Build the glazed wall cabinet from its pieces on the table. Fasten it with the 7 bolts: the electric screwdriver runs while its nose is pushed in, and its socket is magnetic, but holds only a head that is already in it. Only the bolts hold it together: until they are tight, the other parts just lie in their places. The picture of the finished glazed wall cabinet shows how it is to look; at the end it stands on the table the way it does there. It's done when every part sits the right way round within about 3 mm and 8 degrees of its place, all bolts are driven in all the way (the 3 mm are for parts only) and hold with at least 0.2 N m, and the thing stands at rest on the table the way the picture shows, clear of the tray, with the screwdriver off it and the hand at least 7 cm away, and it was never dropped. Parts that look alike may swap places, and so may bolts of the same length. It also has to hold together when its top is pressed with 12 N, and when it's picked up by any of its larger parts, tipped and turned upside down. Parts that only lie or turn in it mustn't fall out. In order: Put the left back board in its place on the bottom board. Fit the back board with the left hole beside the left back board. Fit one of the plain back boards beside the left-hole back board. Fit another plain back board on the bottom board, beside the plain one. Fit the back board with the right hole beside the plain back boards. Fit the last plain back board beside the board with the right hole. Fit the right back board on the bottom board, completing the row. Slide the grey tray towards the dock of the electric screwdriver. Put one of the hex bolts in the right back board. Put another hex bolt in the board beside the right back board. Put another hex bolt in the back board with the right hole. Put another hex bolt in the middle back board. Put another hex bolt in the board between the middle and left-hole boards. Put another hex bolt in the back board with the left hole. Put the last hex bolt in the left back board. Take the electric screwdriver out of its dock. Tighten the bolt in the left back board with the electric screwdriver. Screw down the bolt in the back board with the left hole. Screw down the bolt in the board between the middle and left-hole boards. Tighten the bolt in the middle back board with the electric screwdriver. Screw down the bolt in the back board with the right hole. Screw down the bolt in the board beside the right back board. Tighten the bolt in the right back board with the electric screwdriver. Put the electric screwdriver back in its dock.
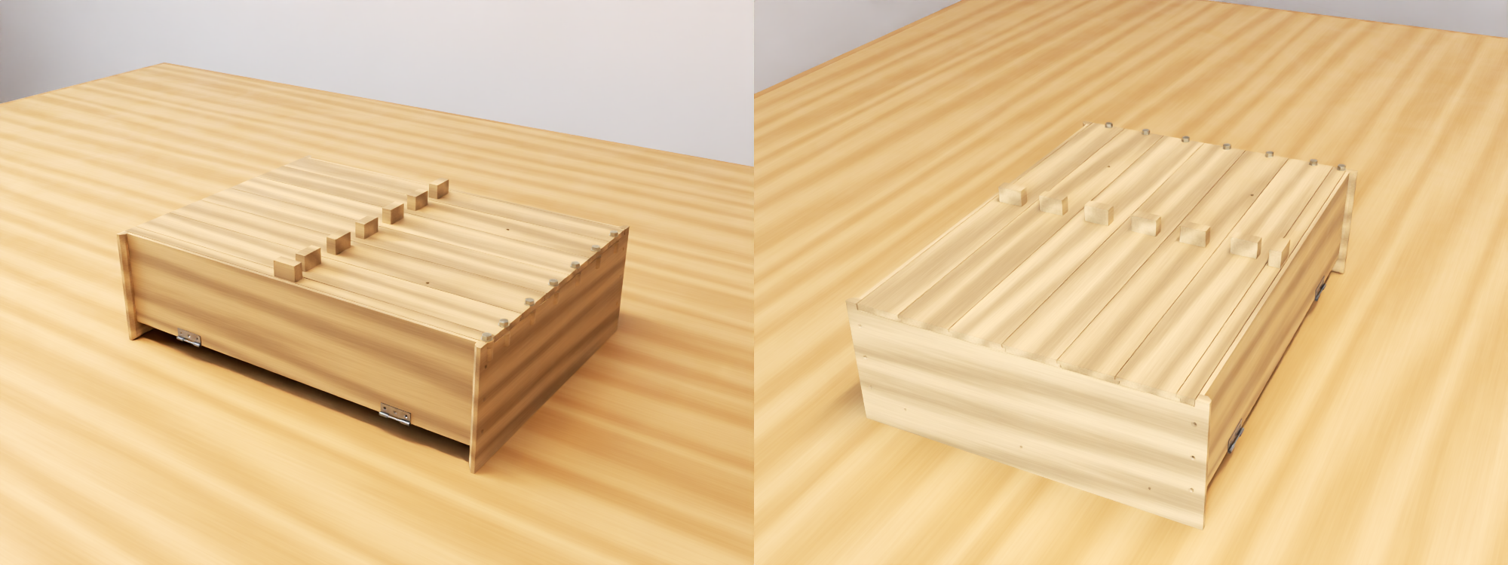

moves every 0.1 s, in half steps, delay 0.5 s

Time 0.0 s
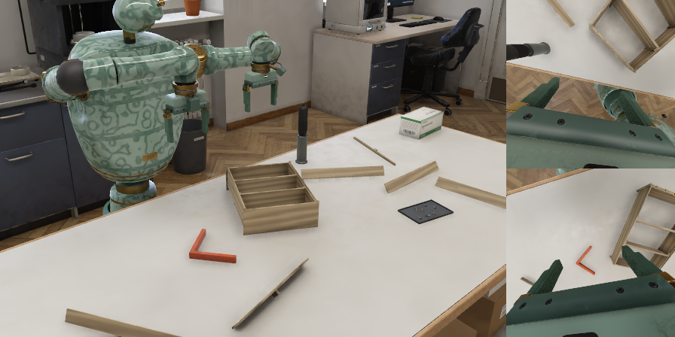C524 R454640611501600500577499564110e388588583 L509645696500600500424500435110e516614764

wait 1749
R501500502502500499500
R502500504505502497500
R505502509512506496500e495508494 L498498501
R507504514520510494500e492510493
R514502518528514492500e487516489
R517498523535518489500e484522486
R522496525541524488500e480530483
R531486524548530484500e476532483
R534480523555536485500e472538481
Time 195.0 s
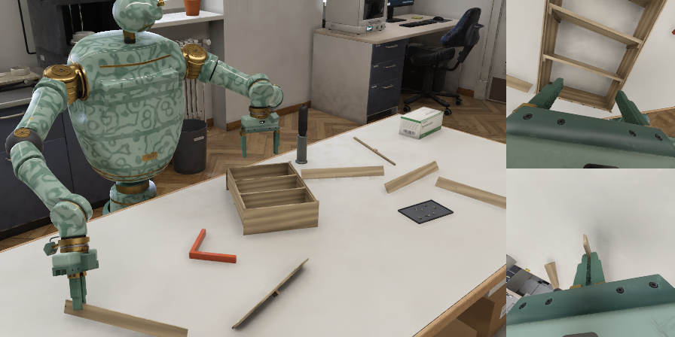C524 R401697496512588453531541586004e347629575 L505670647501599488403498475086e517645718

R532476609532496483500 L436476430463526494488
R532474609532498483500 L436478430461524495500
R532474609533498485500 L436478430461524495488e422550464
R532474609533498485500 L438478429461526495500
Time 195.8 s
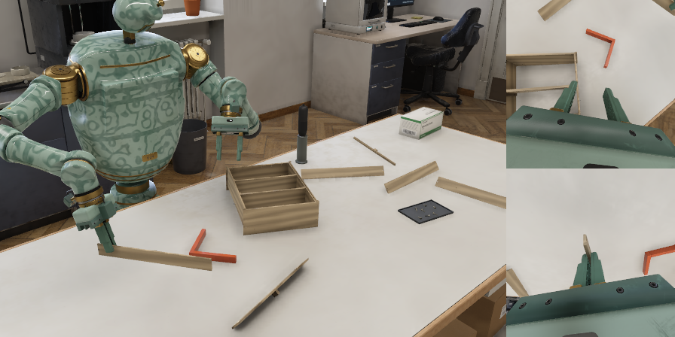C524 R413685534531594488533501594004e334623576 L481662618494581442401500510049e496666702

R531476603530498484500 L460508442481512499500
R530476597528498485500e498502501 L472520447490506498500
R526478584525498487500 L484524456
R520482564519498490500 L490522467
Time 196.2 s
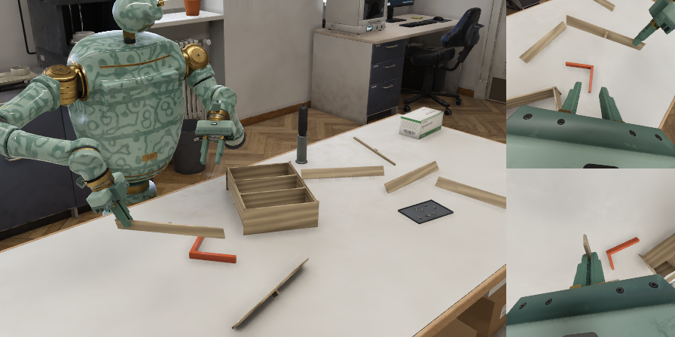C524 R420679557541590509530477592004e330622577 L468658603484565425404508527034e483673696

R512488541514498493500 L494518480
R506494520
hold
L498498501
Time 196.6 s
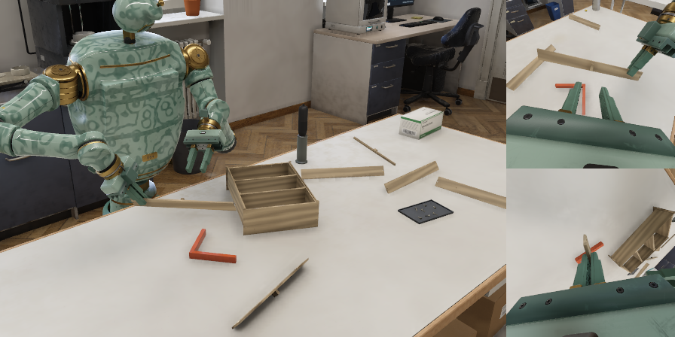C524 R428674581551580530525453585004e328623577 L459660589479554419407514534034e474674690

hold
hold
hold
hold
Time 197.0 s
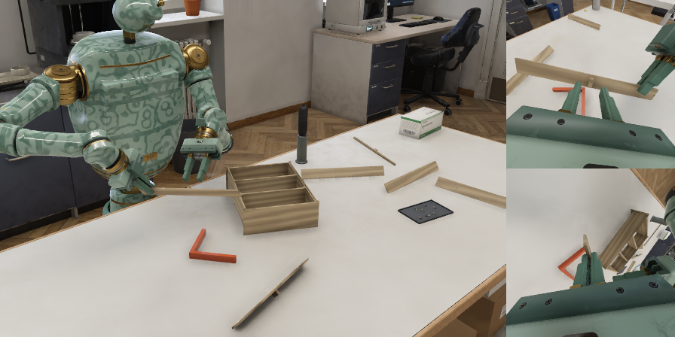C524 R430672588554575537522445581004e329624577 L458663585479554419407514534034e473674690

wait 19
L500500500500502500488
L497504495
L498510488500500500500
L495514482
L493516479
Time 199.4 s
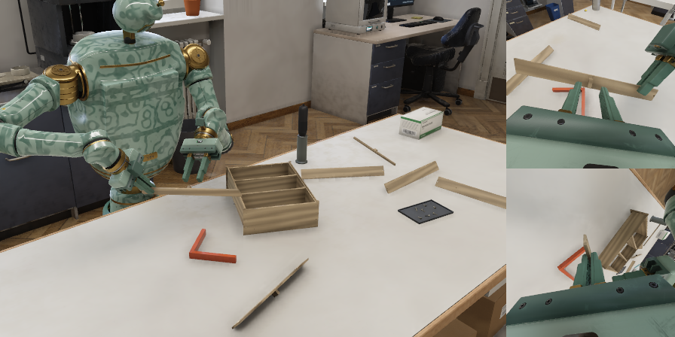C524 R430672588554575537522445581004e329624577 L458663585479554419407514534034e473674690

L494514480
L496510484
L497506490
hold
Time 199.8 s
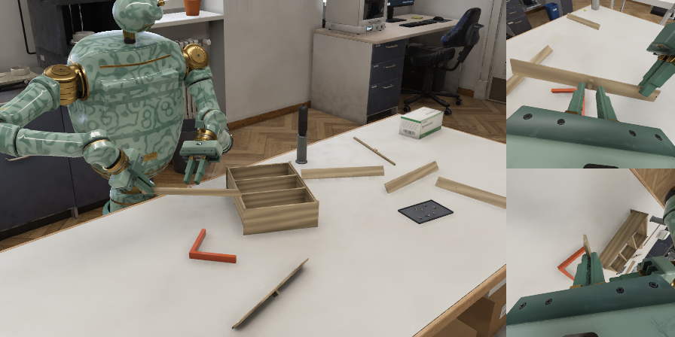C524 R430672588554575537522445581004e329624577 L458664583478554419407514535022e473674689

hold
L499498503500500500478
hold
hold
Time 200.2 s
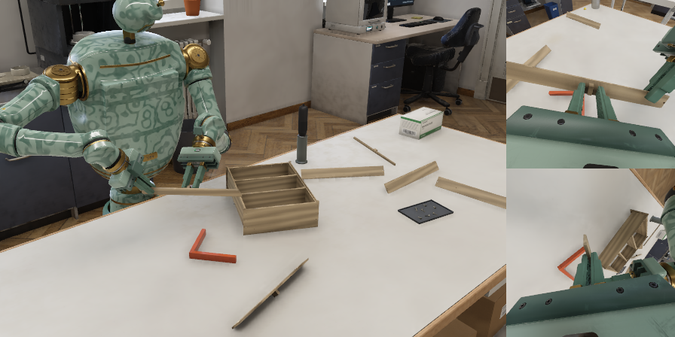C524 R430672588554575537522445581004e329624577 L457667579478554419407514535022e471673687

hold
hold
hold
hold
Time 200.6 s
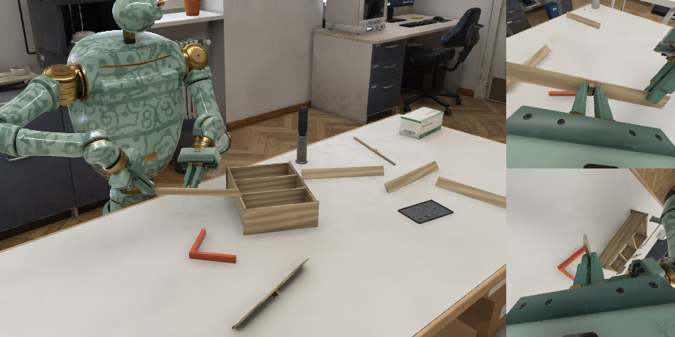C524 R430672588554575537522445581004e329624577 L457667579478554419407514534007e471673687

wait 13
R501498502500500500522
hold
hold
hold
hold
hold
hold
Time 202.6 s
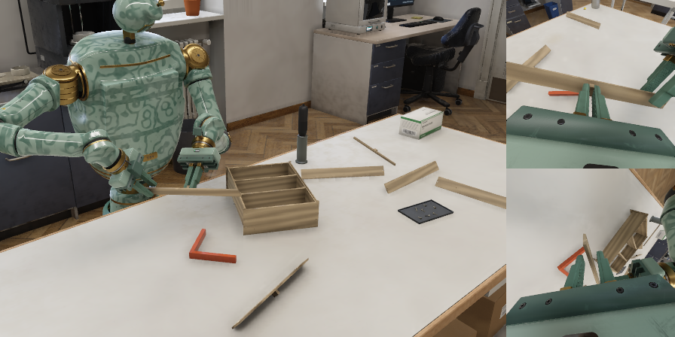C524 R430672588554575537522445581026e329624577 L457667579478554419407514535007e471673687

R494494497
R487484493
R480472488
R473464483
R468456478
R465452476500500500503
R475470482497498506500 L508500511504506495500
R486496491496494513500 L517502523511512490500e522492500
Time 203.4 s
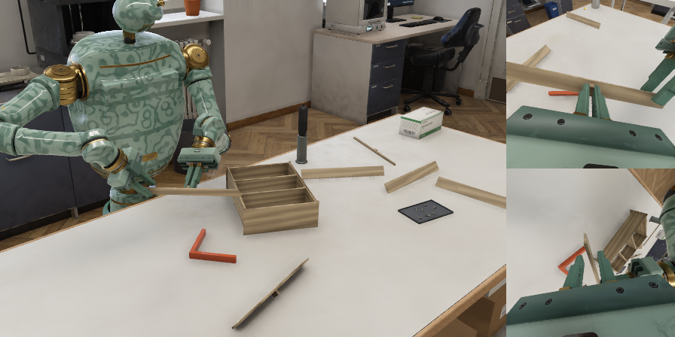C524 R429670587554575537522445581026e328623578 L457667579478554419407514535007e471673687

R493514495492492524500 L528506540518518486500
R491520491489490531504 L534512552524524481500
R491516491488492529500 L542512564530532475500
R494514492489494522500 L549512572533536472500
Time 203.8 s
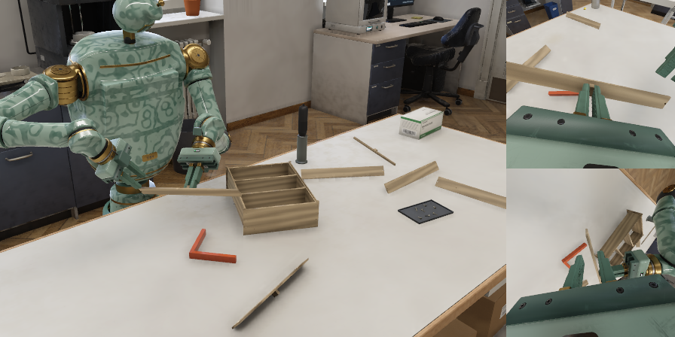C524 R422662583554575537522445581028e322619579 L457667579478554419407514535007e471673687

R495512494490496519500 L551510575534536471500
R493512495490498519500 L551510575534536471500
R494512492485498519500 L553508576534538471500e557450509
R493512490484498517504 L556508577534538471500
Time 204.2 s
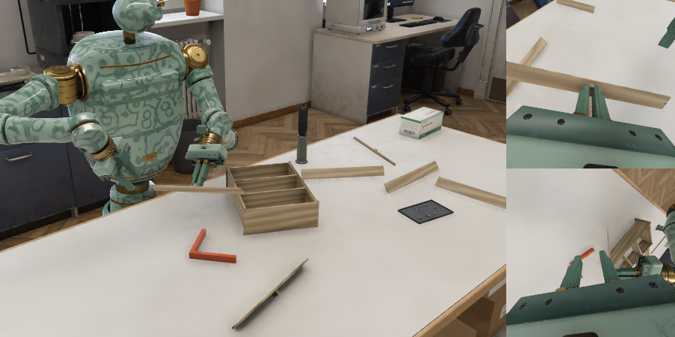C524 R419663581540585535525453585033e327618577 L462669587475565429414519547007e479670688

R494510492486498516500 L555508575534536471500
R492512493485500515500 L557510574534534471500
R493514490481502515500 L555508566532532474500
R493516486475502517503 L548504561528530476500
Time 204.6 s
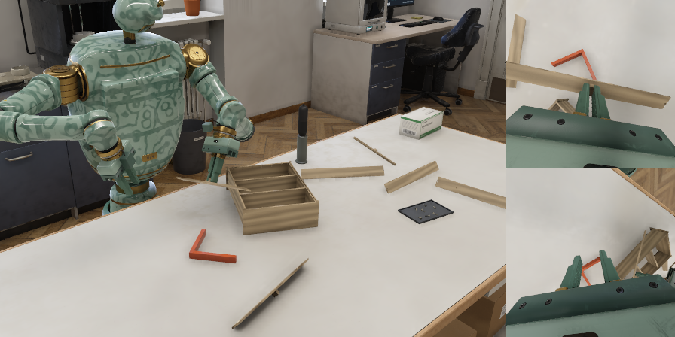C524 R418666579525592529529464589033e333616575 L472671602476585453434521572007e493661690

R493512486475502517500 L538502550524524481500
R494508488480502513500 L527502538518518486500
R495504494488502506500 L516502521511510492500e516476505
R497502499
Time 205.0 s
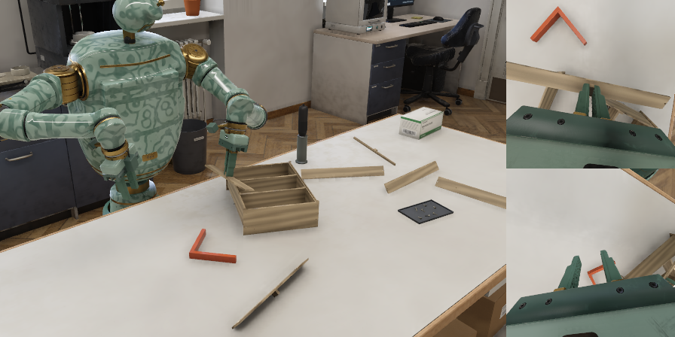C524 R417669577514597519532477592037e338615574 L484673617487597480460513591007e504651693

L501498502
R500498500
hold
hold
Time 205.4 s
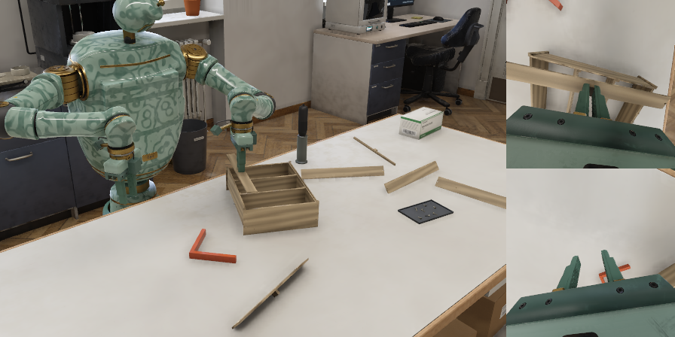C524 R415672574502600503535497594040e342613573 L492675628499600498478502598007e511643696

hold
hold
hold
hold
hold
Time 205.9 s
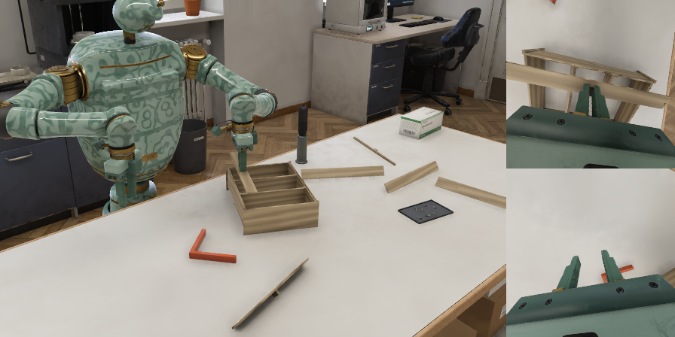C524 R415672574502600501535499594040e342613573 L493675629500600500480500598007e512641696

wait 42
L498500501
L499514503
L498532505
L497542506498500501500
L496542505
L496530502
L498518501
L501508502
L501504502
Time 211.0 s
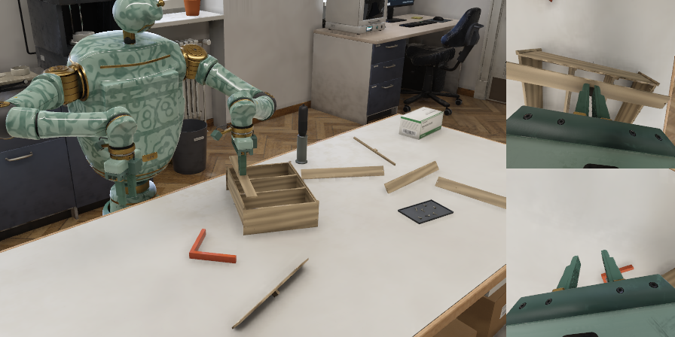C524 R415672574502600501535499594040e342613573 L493679629500600500479500598007e511643696

hold
hold
hold
hold
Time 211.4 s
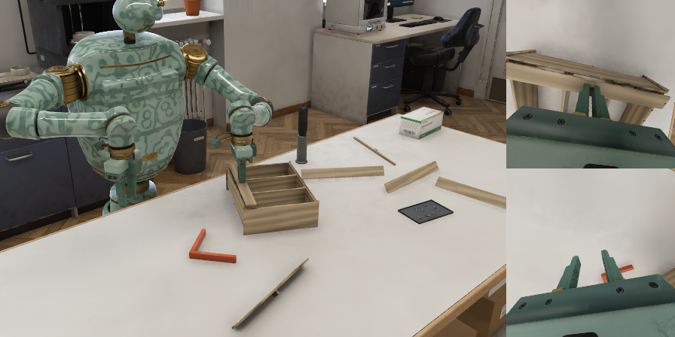C524 R415672574502600501535499594040e342613573 L492685630500600499480501598007e509649698

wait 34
L500500500
L500502500
L498504501
L498504501
L498504501501500497500
L501504502
L500504500500500500500
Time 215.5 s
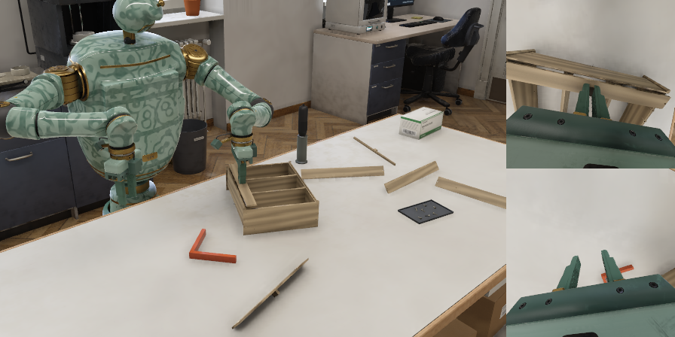C524 R415672574502600501535499594040e342613573 L493686630500600499479501598007e509649698

L498504501
hold
hold
hold
